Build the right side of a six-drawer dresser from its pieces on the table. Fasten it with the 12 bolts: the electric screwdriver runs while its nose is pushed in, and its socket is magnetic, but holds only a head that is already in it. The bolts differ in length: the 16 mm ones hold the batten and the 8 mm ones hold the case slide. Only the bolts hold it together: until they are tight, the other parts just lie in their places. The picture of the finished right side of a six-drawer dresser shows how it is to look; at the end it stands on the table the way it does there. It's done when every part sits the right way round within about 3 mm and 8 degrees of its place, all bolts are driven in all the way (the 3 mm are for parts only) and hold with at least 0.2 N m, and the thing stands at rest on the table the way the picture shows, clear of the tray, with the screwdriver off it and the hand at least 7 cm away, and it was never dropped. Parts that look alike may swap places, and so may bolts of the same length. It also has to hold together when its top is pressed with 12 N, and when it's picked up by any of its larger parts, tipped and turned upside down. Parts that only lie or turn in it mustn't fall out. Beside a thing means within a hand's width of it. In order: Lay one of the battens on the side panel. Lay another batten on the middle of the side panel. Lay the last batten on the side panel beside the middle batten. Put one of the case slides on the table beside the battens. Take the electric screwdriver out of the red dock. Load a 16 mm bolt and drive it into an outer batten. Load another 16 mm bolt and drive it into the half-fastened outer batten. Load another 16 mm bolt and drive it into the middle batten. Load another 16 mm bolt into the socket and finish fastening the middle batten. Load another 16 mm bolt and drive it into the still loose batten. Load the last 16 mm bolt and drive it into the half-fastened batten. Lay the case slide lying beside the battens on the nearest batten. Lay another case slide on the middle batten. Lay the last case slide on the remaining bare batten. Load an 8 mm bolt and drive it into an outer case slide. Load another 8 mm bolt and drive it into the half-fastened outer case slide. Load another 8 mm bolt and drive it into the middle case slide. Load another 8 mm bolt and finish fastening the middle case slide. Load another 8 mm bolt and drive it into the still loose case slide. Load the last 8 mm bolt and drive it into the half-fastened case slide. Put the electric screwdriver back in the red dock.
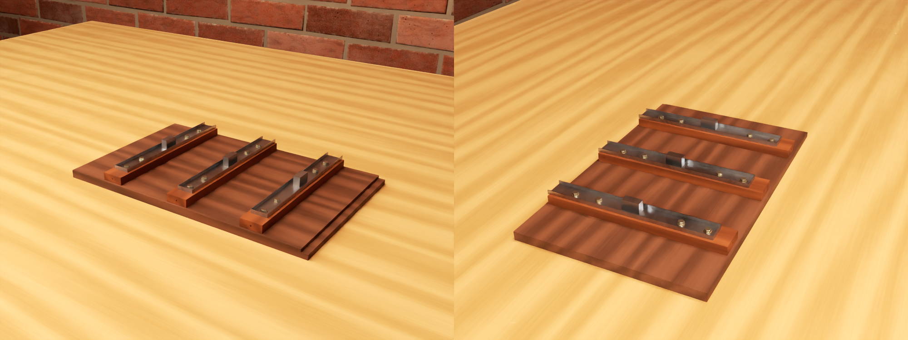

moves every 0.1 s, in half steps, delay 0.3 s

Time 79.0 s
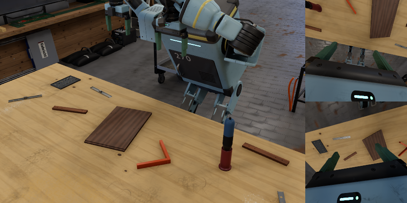C530 R458619625500600500578500437110e450570702 L517618551500600500422500563110e580595521

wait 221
R500496500 L500496500
R500486500e508482502 L500484500e492502498
R502470502e514462506 L502470502
R502456502498500502500e514446506 L502456502498500502500
R502446502e514436506 L502444502
R500440502e514428504 L500438502e498448508
R500434500e514420504 L500436500e498444510
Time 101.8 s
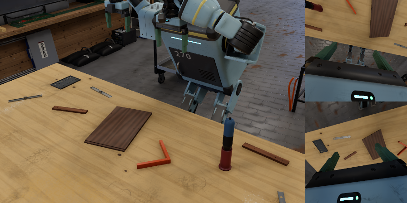C530 R459613625499600499578500437110e452563703 L518611551500600500422500563110e580590521

R500436500e510414504 L500436500e504438510
R500444500e504414504 L500442500e506440510
R500454500e498420502 L500454500e506450510
R498468498e492432500 L498470498
R496486498500500498500e486450498 L496490496502500498500
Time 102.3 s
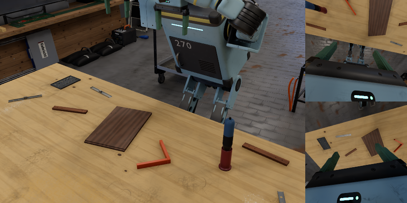C530 R459596626499600499578500437110e459545703 L518593552499600499422500563110e581575525

R496502498502500498500 L496504496e496504498
Re490490496 L498506498
R500504500 Le494514496
Re502492504
Le496510498
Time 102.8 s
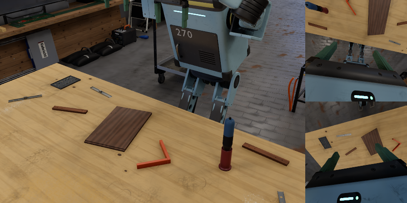C530 R458593625500600501578500437110e458536703 L517591551501600501422500563110e582569526

hold
hold
hold
hold
hold
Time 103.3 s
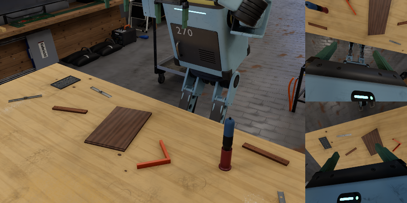C530 R458592625500600500578500437110e457535702 L517591551500600500422500563110e581570526

hold
hold
hold
hold
hold
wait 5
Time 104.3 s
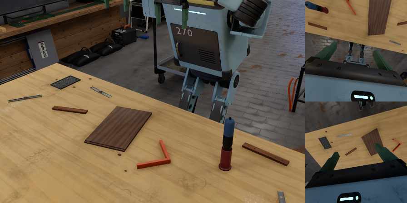C530 R458592625500600500578500437110e457535702 L517590551500600500422500563110e581570526

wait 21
B503501500
B512503500
B526506500
B540510500
B550512500
B556513499
B556514499
B552513500
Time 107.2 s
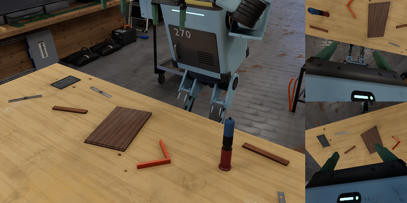C530 R453592614500600500578500437110e450535688 L512590540500600500422500563110e574570511

B543510500
B532507500
B518504500
hold
hold
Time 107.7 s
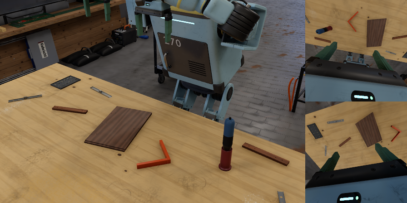C530 R440592587500600501578500437110e439535664 L499591512500600501422500563110e562570487

hold
hold
hold
hold
hold
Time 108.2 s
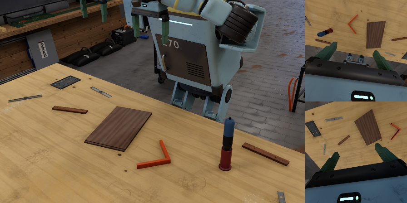C530 R440592586500600500578500437110e438535663 L498590512500600500422500563110e562570486

hold
hold
hold
hold
hold
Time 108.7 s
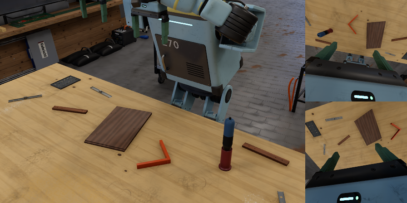C530 R439592585500600500578500437110e438535662 L498590511500600500422500563110e562570486

hold
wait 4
R498500498498502502500
R492500494496504502500
R488500490492506504500
R482500486490508506500
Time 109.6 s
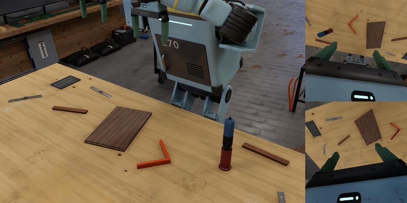C530 R439592585500600500578500437110e438535662 L498590511500600500422500563110e562570486

R478500484488512508500
R474498480484514508500
R472496476480514510500
R466492474476516510500
R462490469474518510500
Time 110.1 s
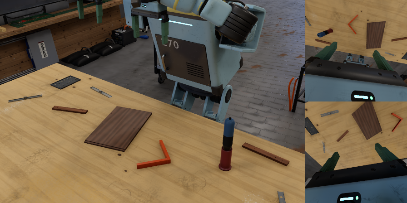C530 R435592582494599491572498431110e438536663 L498590511500600500422500563110e562570486

R458486467472518512500
R457482465468520512500
R455478465464520511500
R453472463462518511500
R455466463460516509500
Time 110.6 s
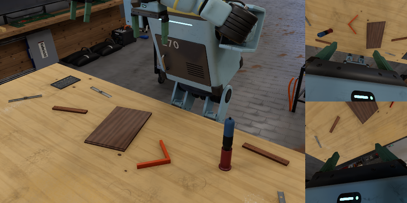C530 R423589573480592468560485421110e438537668 L498590511500600500422500563110e562570486

R457460465458516509500
R459454465456514509500
R462450467454510507500e502510522
R466444470450506505500
R474438474450502503500e502514526
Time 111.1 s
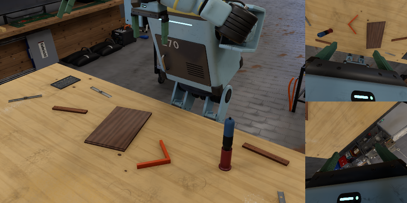C530 R411579563464572440550460423110e438540673 L498590511500600500422500563110e562570486

R484436478450498501500
R494434482450494499500e502516524
R504436486452488497500e502516524
R516438490454482497500e500518524
R526444496458476495500e498520524
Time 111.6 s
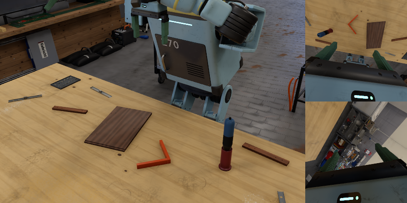C530 R405562556463536415551431449110e438544679 L498590511500600500422500563110e562570486

R540446507460468495500e498526526
R560436523458460501500e491544538
R565438541460458513500e487558542
R529460548472472532500e487556536
R487488546481488548500e488550528
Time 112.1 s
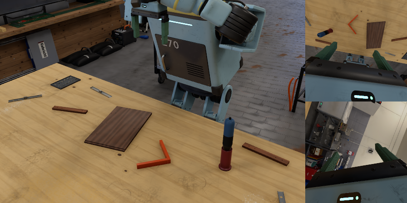C530 R414546557488498401556418495110e438551687 L498590511500600500422500563110e562570486

R471508540487494554500e488548522
R473524536491494554500e488548518
R478536532495494554500e488548514
R484546528499494554500e486546510
R486560522503492552500e484546508
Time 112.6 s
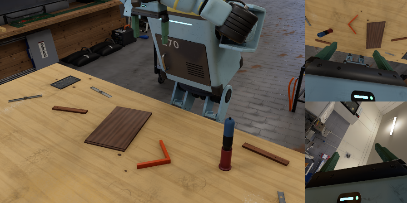C530 R415543569509482402584448517110e435566695 L498590511500600500422500563110e562570486

R486570518505490550500e484544504
R486582514509490550500e484544500
R488588510511490550500e484542496
R490594508515486548500e482540492
R490602506517486546500e482538488
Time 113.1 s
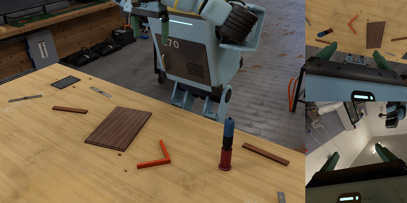C530 R411558575522492403597489523110e432576696 L498590511500600500422500563110e562570486

R488606504519484546500e482536488
R488608504521484544500e480534484
R488606506523484542500
R488612510527482538500e482528480
R486612514531480534500
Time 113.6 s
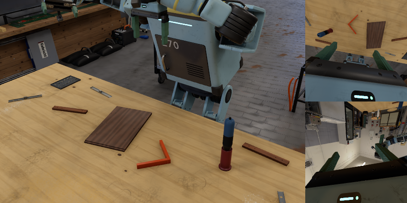C530 R408585577533519408589527538110e427587694 L498590511500600500422500563110e562571486

R484606518532482532500
R482596522532482532500
R480598526534482530500
R476592526534484528500e484516478
R474582528534486526500
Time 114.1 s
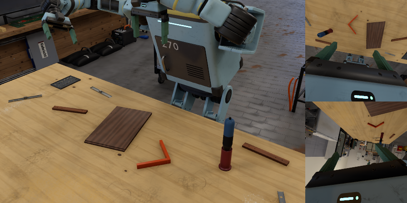C530 R404614580536554424568540561110e422594689 L498590511500600500422500563110e561571486

R472572530534486526500e486506478
R474572532534486524500 Le496510496
R468552530530488524500e488504480
R472554532530488520500 Le496506498
R466528527526490522500e492490484
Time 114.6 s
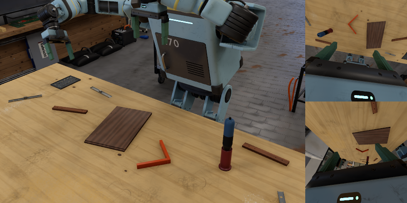C530 R396638589526585453546531583110e417600682 L498590511500600500422500563110e562569486

R474548530530492518500 Le494516496
R466518523522492520500e494488486
R476536528524492514500
R474516522520494514500
R480518520520496512500
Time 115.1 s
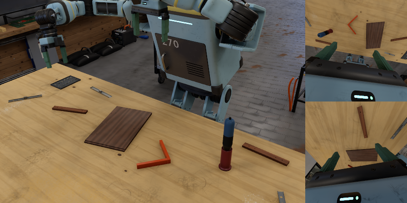C530 R388650597513597479534515593110e415600677 L498590511500600500422500563110e562570486

R482512516516496510500
R484506514512496510500
R486504512510498508500
R490504510508498506500e496494494
R492504506506500504500
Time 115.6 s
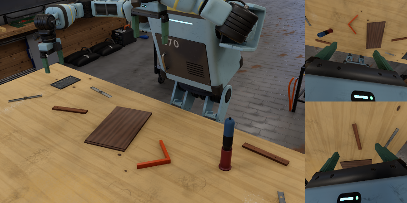C530 R382653602503600495528504596110e413601674 L498590511500600500422500563110e562570486

hold
hold
hold
hold
hold
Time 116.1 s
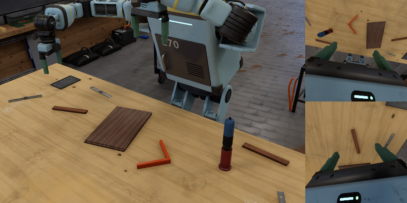C530 R380654604500600500528500596110e413600674 L498590511500600500422500563110e562570486

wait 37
R500504500500498498460
R502512500498498494460
R504526498496500486464
R504542498494502480500
R506558498492500472500
R508568500490500468500
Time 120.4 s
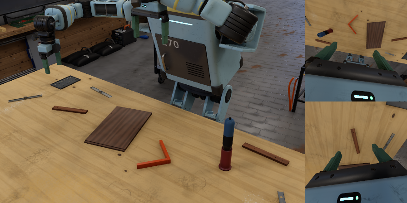C530 R381656604503600499527500596079e413601673 L498590511500600500422500563110e562570486

R508570502491500466500
R510570500491498464500
R510568498491500464500
R508566496491500466500
R508566496490500468500e493538448
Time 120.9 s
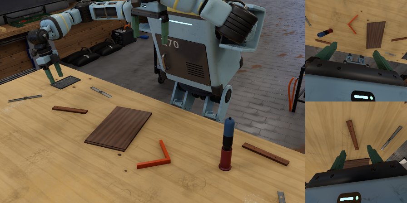C530 R382671604528596492528500596064e412605669 L498590511500600500422500563110e562570486

R508566496492500468500
R504560496492500474500
R502556498494500480500
R500546500496500488500
R502530498498500494500
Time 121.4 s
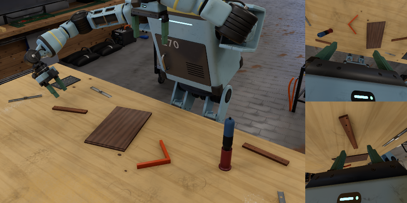C530 R385691602560579483527500596064e410619652 L498590511500600500422500563110e562570486

R500516500
hold
hold
hold
R500500500
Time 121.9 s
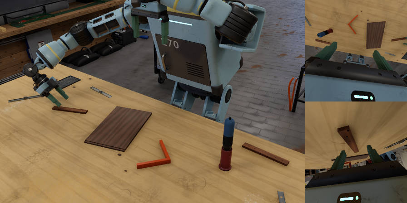C530 R385699602566573481527501596064e411626644 L498590511500600500422500563110e562570486

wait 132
R500500500502500502482
R500500498502500506500
R500500498502500512500
R498500498504500518500
R498500498508500524500
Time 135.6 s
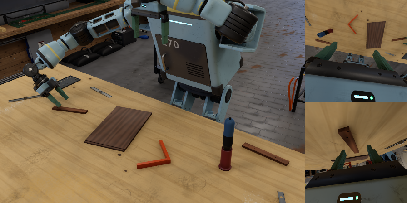C530 R385700602564574482527500596050e410625645 L498590511500600500422500563110e562570486

R498498496510500528500
R498498496510500532500
R498496496508500532500
R498496496508500532500
R496496496508500532500
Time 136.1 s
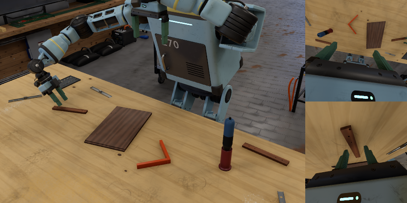C530 R385700601545589488527499596046e410618656 L498590511500600500422500563110e562570486

R496496496510500532500
R496496494510500532500
R498498494508500530500
R498504496506500526500
R498512498504500520500
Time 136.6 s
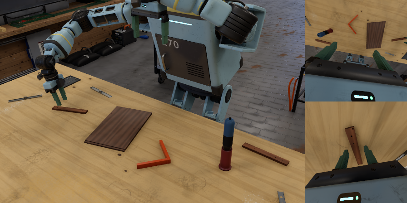C530 R384698600516599496527499596046e410612663 L498590511500600500422500563110e562570486

R498520498504500512500
R500522500502500506500
R500518500
R500512502
hold
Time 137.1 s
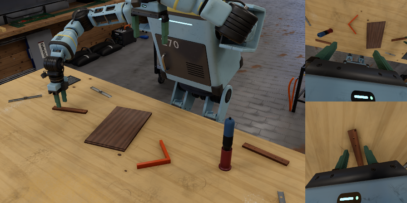C530 R383702599500600500527500596046e410613663 L498590511500600500422500563110e562570486

hold
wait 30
R500502500500500500492
R504506498
R506508498
R506508498
